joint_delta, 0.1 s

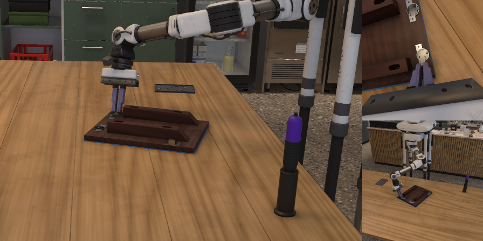R joints -43 89 107 89 111 85 60, 812 75 33, 11 37 -92, 94 -35 -3, 6. Torso joints 642. Base. Camera 888 1872 591, -15 -94 -31, -99 14 5

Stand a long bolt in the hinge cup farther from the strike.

R501499502499504495502494 B500500500
